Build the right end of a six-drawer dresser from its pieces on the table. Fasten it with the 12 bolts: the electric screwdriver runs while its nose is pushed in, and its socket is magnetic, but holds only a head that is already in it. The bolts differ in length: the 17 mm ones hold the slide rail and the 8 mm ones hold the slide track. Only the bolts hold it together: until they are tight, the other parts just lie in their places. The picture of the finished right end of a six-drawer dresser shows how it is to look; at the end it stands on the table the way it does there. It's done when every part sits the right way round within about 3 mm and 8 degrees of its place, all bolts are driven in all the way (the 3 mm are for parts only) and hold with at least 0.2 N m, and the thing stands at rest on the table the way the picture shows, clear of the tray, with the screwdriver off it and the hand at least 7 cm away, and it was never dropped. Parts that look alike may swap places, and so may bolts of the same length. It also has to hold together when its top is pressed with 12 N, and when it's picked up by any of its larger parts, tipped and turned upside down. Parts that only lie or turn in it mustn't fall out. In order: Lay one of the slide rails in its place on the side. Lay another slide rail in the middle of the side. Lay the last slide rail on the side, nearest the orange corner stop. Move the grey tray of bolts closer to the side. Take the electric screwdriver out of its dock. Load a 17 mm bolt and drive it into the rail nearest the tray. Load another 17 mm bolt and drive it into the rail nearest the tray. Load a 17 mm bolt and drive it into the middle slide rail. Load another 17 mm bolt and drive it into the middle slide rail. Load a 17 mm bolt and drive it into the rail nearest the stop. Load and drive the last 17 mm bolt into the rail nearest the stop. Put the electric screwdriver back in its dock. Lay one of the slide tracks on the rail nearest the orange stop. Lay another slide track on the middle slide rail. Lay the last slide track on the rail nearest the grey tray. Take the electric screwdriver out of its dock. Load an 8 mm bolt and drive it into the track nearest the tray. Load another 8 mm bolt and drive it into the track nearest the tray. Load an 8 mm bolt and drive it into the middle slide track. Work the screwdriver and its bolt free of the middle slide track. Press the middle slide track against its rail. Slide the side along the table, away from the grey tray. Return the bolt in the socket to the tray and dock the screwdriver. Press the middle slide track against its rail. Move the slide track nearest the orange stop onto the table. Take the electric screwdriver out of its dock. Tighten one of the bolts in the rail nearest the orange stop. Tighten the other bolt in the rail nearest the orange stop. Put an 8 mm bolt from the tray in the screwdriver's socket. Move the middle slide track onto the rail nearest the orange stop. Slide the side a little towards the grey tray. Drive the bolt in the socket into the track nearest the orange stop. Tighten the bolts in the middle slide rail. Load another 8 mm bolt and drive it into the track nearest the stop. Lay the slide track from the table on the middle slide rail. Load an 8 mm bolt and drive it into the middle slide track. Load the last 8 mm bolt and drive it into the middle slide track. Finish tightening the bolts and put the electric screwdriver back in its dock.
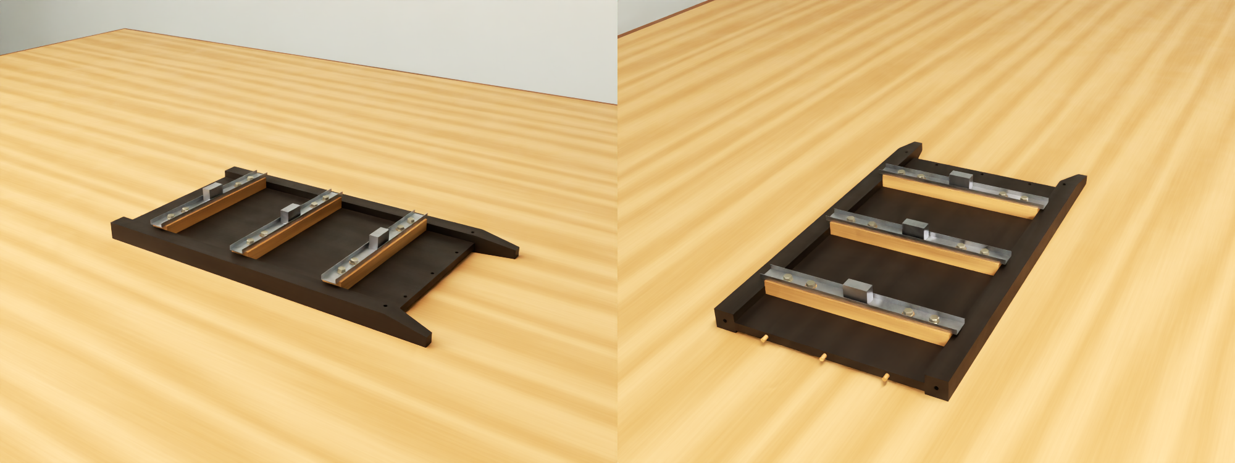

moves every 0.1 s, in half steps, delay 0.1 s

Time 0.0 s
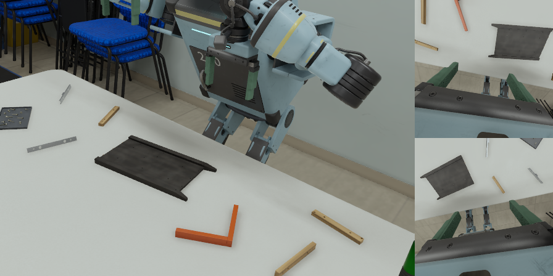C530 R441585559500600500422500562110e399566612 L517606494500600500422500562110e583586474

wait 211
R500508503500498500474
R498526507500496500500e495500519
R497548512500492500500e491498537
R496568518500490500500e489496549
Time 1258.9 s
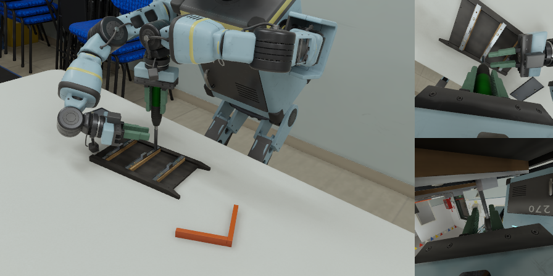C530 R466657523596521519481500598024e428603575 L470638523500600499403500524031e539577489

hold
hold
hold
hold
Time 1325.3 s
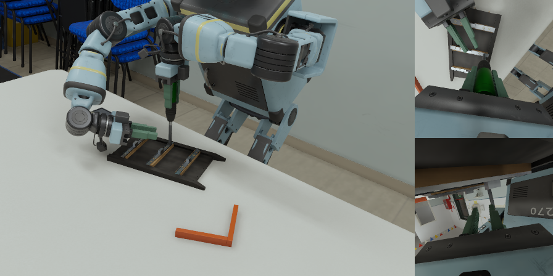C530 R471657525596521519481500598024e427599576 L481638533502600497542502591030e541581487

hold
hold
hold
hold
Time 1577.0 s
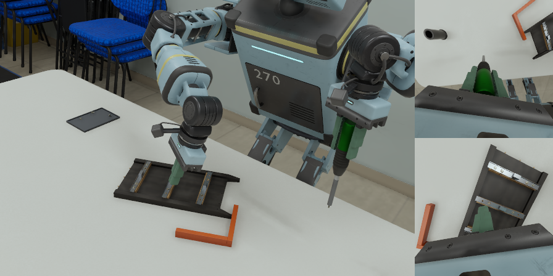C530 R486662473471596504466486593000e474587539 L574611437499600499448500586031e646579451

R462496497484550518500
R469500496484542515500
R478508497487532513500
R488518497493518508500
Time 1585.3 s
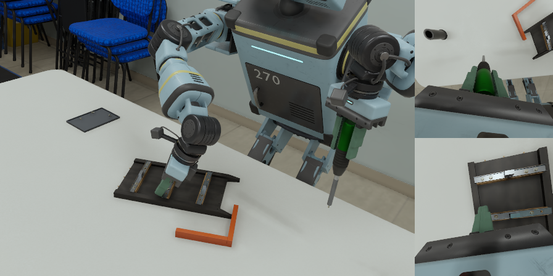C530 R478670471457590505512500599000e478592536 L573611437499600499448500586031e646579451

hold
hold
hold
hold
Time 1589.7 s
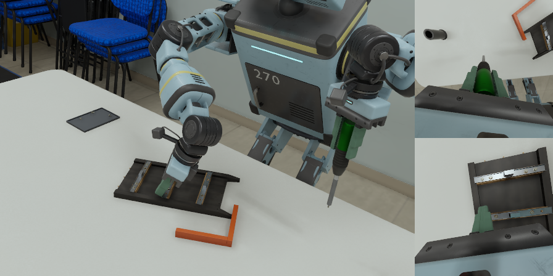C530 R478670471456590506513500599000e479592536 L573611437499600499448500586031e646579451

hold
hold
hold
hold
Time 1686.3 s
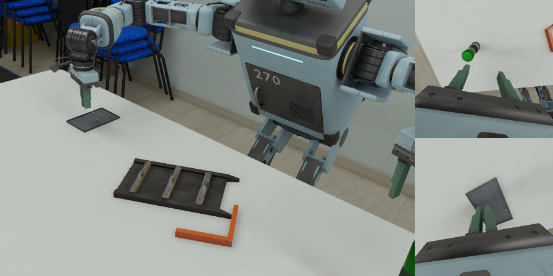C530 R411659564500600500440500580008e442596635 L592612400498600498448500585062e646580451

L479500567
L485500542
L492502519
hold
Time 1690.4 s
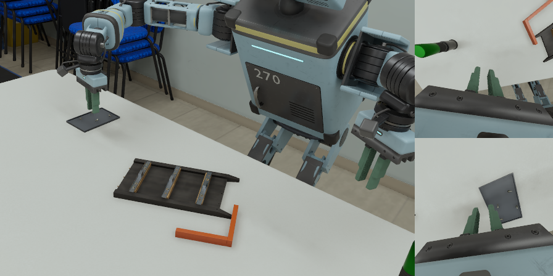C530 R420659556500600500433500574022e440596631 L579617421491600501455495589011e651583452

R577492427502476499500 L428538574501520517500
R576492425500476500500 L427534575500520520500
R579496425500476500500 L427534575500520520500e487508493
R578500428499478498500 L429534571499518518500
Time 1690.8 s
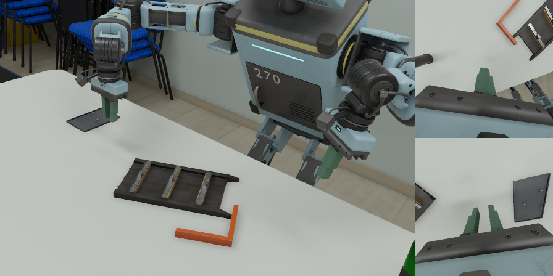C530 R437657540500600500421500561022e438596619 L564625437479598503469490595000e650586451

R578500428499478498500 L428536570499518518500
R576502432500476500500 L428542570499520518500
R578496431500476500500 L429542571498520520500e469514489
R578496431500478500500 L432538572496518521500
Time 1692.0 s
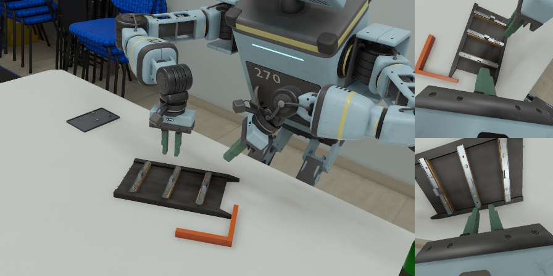C530 R484659500500600501402500520022e447597568 L517648484443581511512495599000e620597445

R518532496 L443536550494510512500
R510516500 L456536532496506508500
L465534517
R500500500 L471538508
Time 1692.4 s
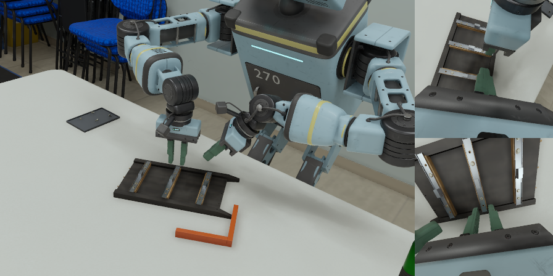C530 R488664499500600500402500519022e449601565 L506656493437577512519500598000e607605446

L471538505
L472538504
L477530500
L489516499
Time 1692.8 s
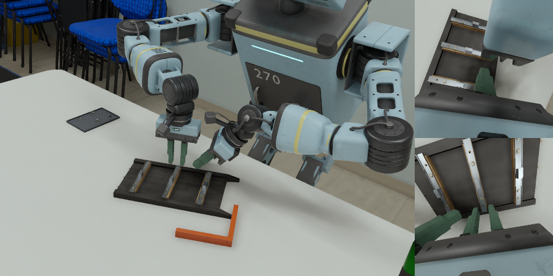C530 R488664499500600500402500519022e449601565 L500664494437577512519499598000e600610448

hold
hold
L500500500
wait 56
L503510500
L506520501
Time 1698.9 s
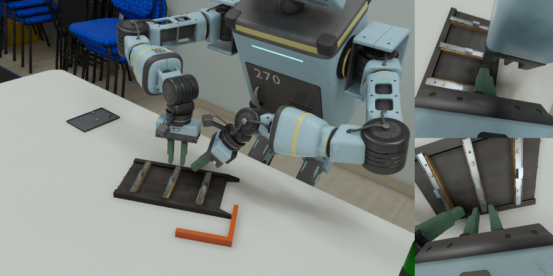C530 R488664499500600500402500519022e449601565 L499665494437577512518500598000e599612449

L504524502
L500522503
L498514501
L500506500
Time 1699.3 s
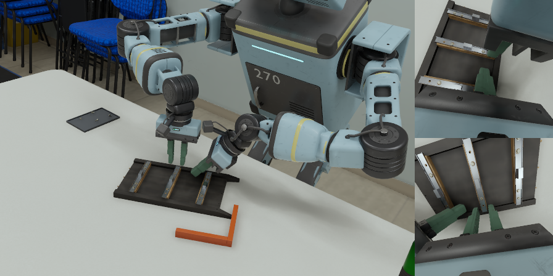C530 R488664499500600500402500519022e449601565 L500670495437577512519500598000e600615449

hold
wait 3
L500502500
L502506499
L502510499
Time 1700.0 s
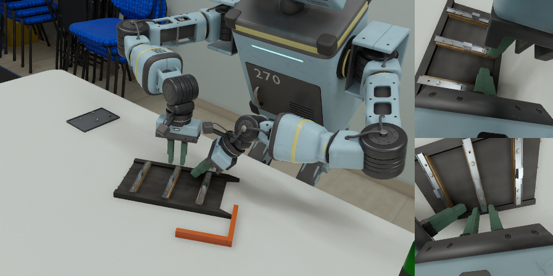C530 R488664499500600500402500519022e449601565 L500670495437577512518500598000e600615449

L500510500
L500508500e498498501
L498508501
L500500500
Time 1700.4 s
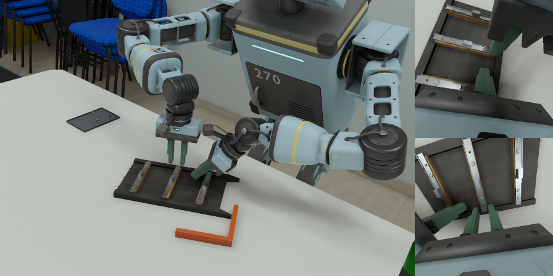C530 R488664499500600500402500519022e449601565 L500672494437577512519500598000e600616449

hold
hold
hold
hold
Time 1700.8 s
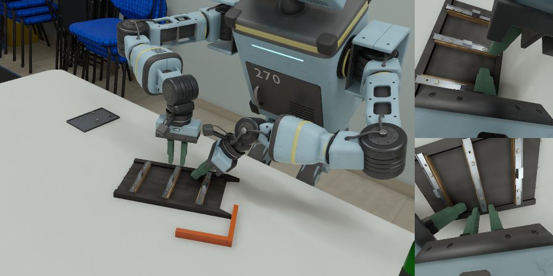C530 R488664499500600500402500519022e449601565 L500672494437577512518500598000e600615449

hold
hold
hold
hold
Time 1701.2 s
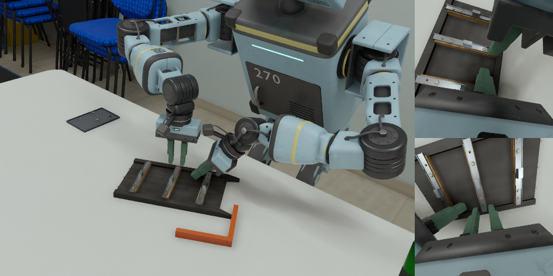C530 R488664499500600500402500519022e449600565 L500672494437577512518500598000e600615450

R500506500 L500502500
R501514502 L502506499
R501520502 L502508499
R502520499 L502512499
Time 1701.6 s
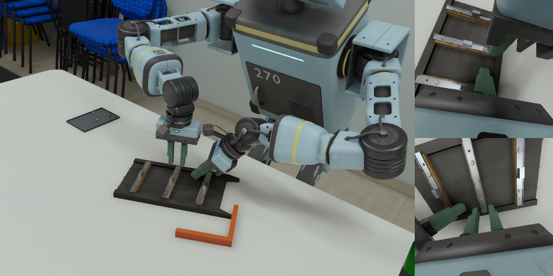C530 R488666499500600500402500519022e449601565 L500672494437577512519500598000e600616450

L502516499
R500504500 L500520500
L500524500
R497502500 L499528498
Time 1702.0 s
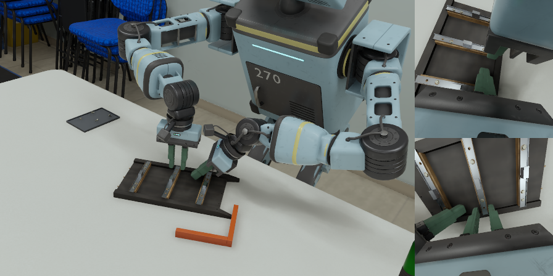C530 R488668499500600500402500519022e450603565 L500672494436576512519500598000e600616450

L499532498
L500534500499500496500
L502536499
L502538499
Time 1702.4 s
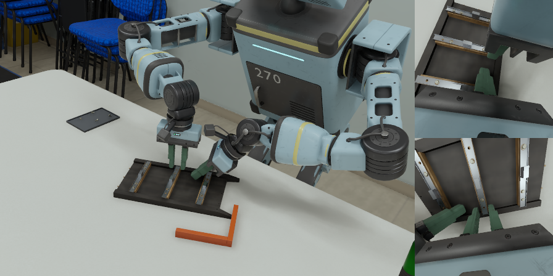C530 R488668499500600500402500519022e450603565 L500672494435575512519501598000e601617450

hold
hold
hold
hold
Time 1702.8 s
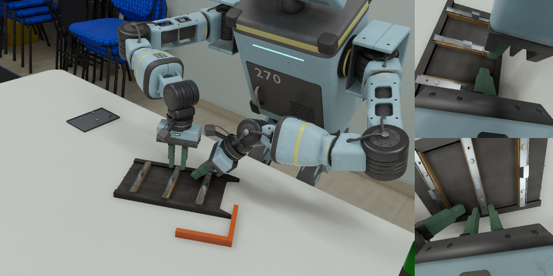C530 R488668500500600500402500519022e450603565 L500672494435575512519501598000e601617450

hold
hold
hold
hold
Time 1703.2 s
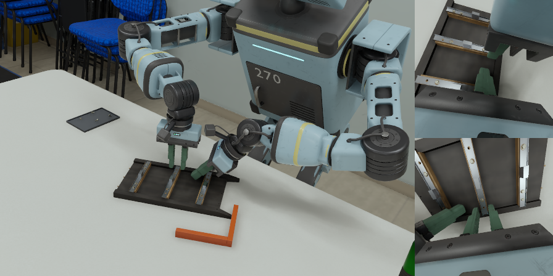C530 R488668500500600500402500519022e450603565 L500672494435575512519501598000e601617450

hold
hold
hold
hold
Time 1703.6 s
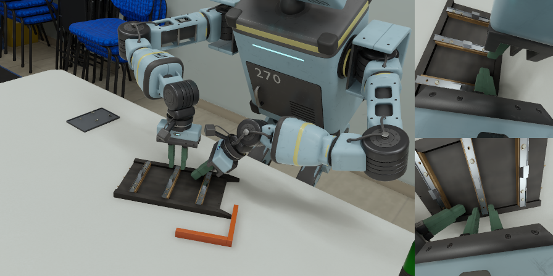C530 R488668500500600500402500519022e450603565 L500672494435575512519501598000e601617450

hold
hold
hold
hold
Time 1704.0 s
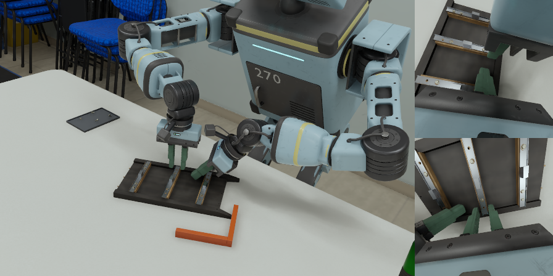C530 R488668500500600500402500519022e450603565 L500672494435575512519501598000e601617450

hold
hold
hold
hold
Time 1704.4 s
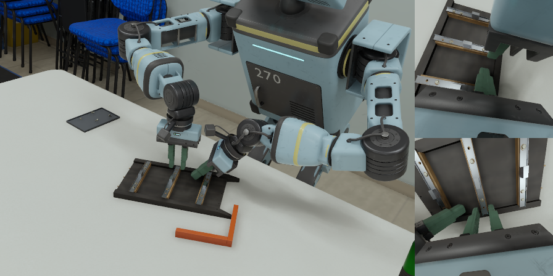C530 R488668500500600500402500519022e450603565 L500672494435575512519501598000e601617450

hold
hold
hold
hold
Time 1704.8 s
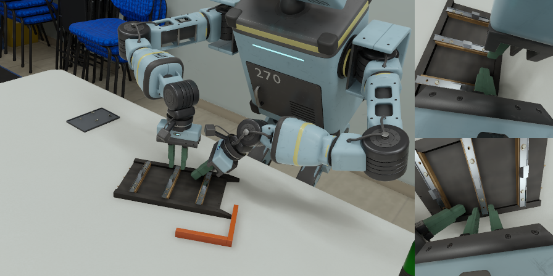C530 R488668500500600500402500519022e450603565 L500672494435575512519501598000e601617450

hold
R498508497
R496512495
R496512495
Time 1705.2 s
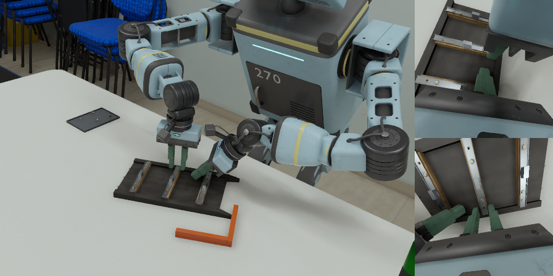C530 R488669499500600500402500519022e450603565 L500672494435575512519501598000e601617450

R498508497
R499508498
hold
R498504497
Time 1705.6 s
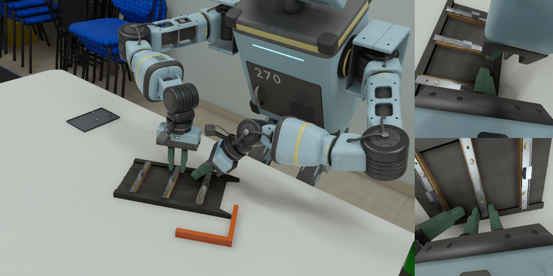C530 R488670499500600500402500519022e450604565 L500672494435575512519501598000e601617450

R498502497500500500478
hold
hold
hold
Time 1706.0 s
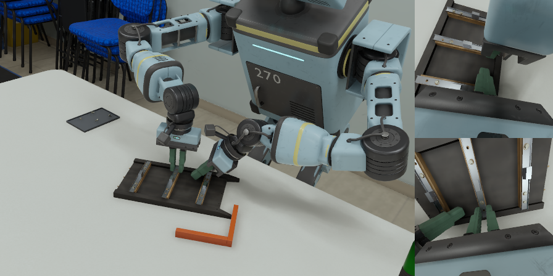C530 R488671499500600500402500519012e450604565 L500672494435575512519501598000e601617450

hold
hold
hold
hold
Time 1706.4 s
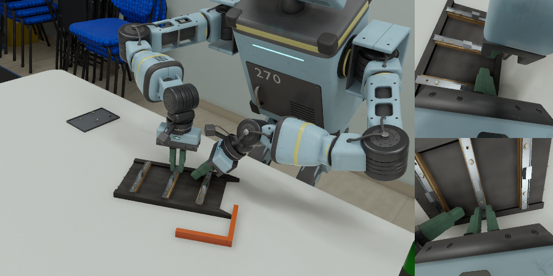C530 R488671499500600500402500520012e450604565 L500672494435575512519501598000e601617450

hold
hold
hold
hold
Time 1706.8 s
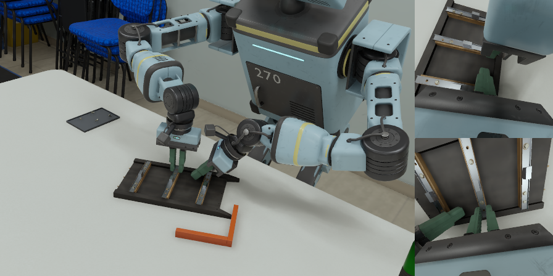C530 R488671499500600500402500520012e450604565 L500672494435575512519501598000e601617450

hold
hold
hold
hold
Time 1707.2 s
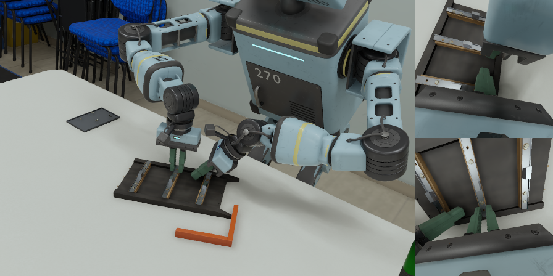C530 R488671499500600500402500520012e450604565 L500672494435575512519501598000e601617450

hold
hold
hold
hold
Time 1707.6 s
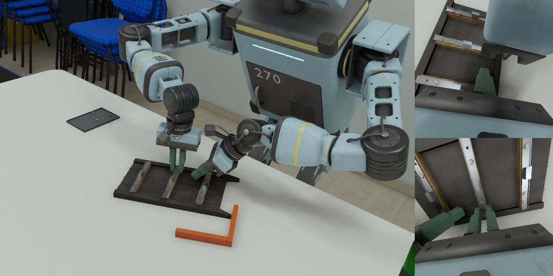C530 R488671499500600500402500520012e450604565 L500672494435575512519501598000e601617450

hold
hold
hold
hold
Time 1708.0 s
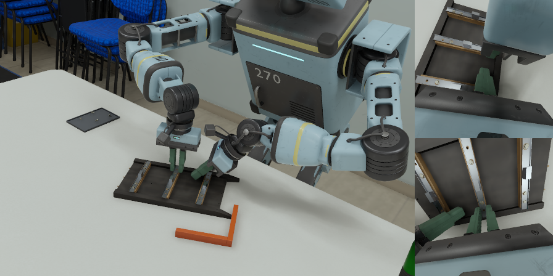C530 R488671499500600500402500520012e450604565 L500672494435575512519501598000e601617450

hold
hold
hold
hold
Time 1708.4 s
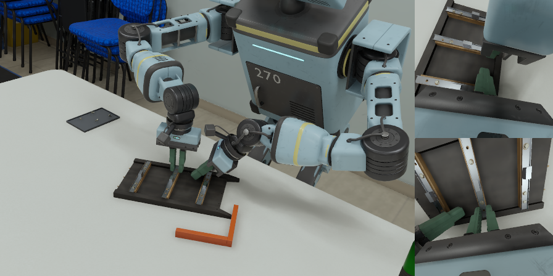C530 R488671499500600500402500520012e450604565 L500672494435575512519501598000e601617450

hold
hold
hold
hold
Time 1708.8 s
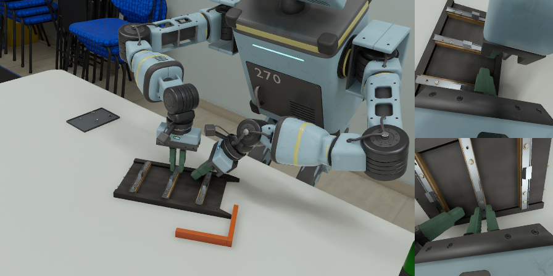C530 R488671499500600500402500520012e450604565 L500672494435575512519501598000e601617450

hold
hold
hold
hold
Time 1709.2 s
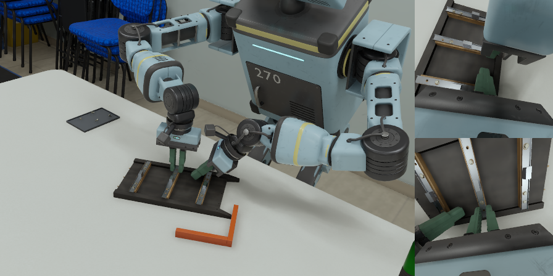C530 R488671499500600500402500520012e450604565 L500672494435575512519501598000e601617450

hold
hold
hold
hold
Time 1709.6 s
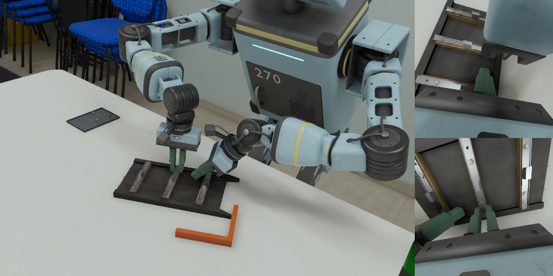C530 R488671499500600500402500520012e450604565 L500672494435575512519501598000e601617450

hold
hold
hold
hold
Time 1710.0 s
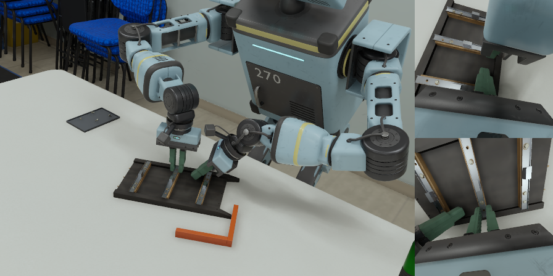C530 R488671499500600500402500520012e450604565 L500672494435575512519501598000e601617450

hold
hold
hold
hold
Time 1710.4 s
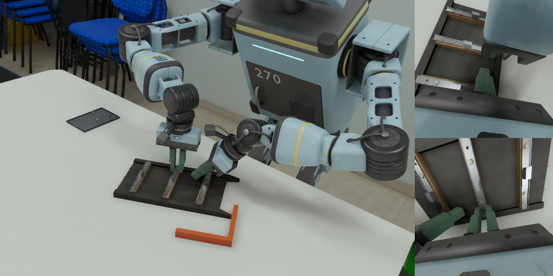C530 R488671499500600500402500520012e450604565 L500672494435575512519501598000e601617450

hold
hold
hold
hold
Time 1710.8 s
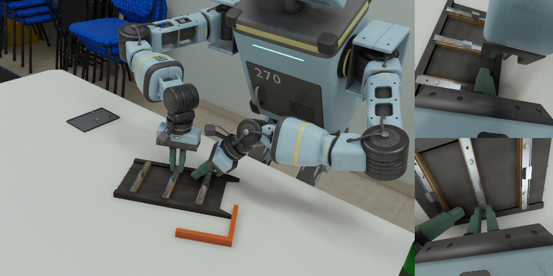C530 R488671499500600500402500520012e450604565 L500672494435575512519501598000e601617450

hold
hold
hold
hold
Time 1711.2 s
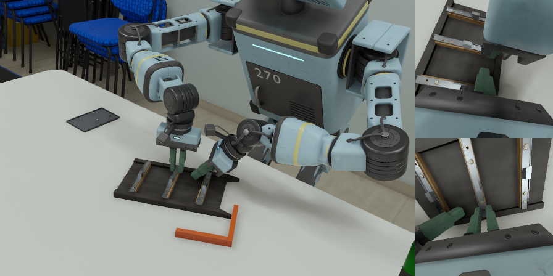C530 R488671499500600500402500520012e450604565 L500672495435575512519501598000e601617450

hold
hold
hold
hold
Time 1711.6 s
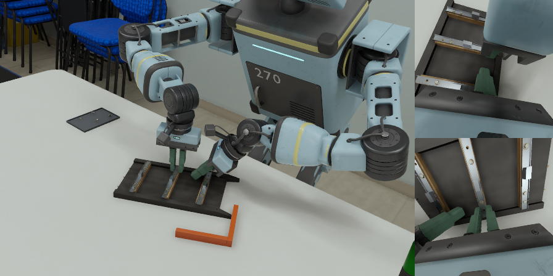C530 R488671499500600500402500520012e450604565 L500672495435575512519501598000e601617450

L502540499
L502542499
L502544499
L502546499
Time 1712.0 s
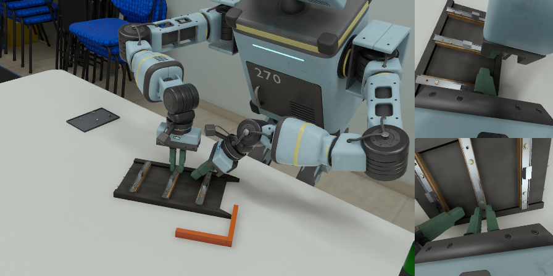C530 R488671499500600500402500520012e450604565 L500672495435575512519501598000e601617450

L502548499
hold
hold
hold
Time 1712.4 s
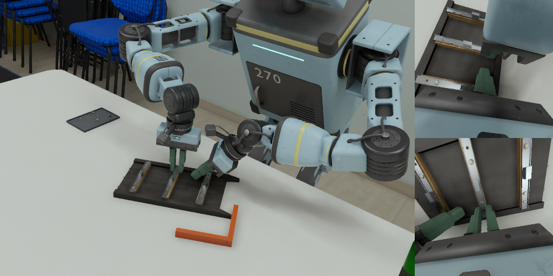C530 R488671499500600500402499520012e450604564 L500672495434574512519501598000e601617450

hold
hold
hold
hold
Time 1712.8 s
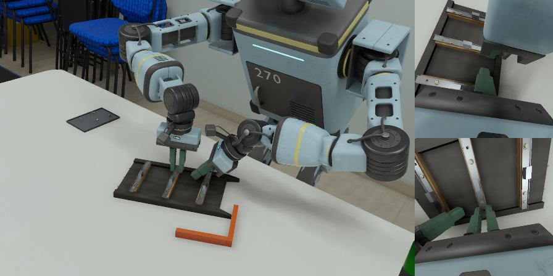C530 R488671499500600500402499520012e450604565 L500672495434574512519501598000e601617450

hold
hold
hold
hold
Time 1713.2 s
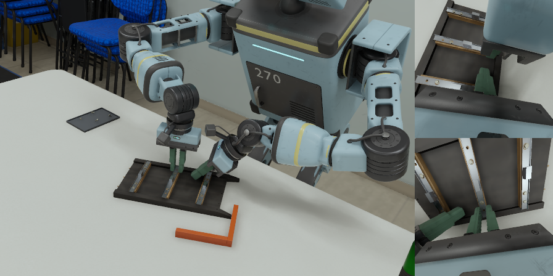C530 R488671499500600500402499520012e450604565 L500672495434574512519501598000e601617450

R498498497502498499500
R499496498
R499494498502500499500
hold
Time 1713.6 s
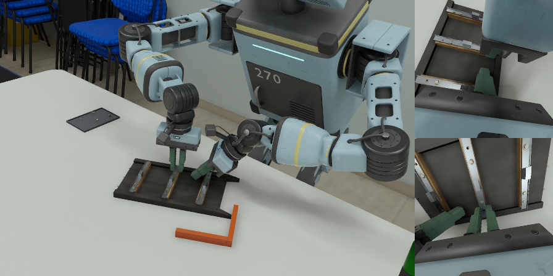C530 R488670499500600501402500520012e450604564 L500672495434574512519501598000e601617450

R497496500
hold
hold
hold
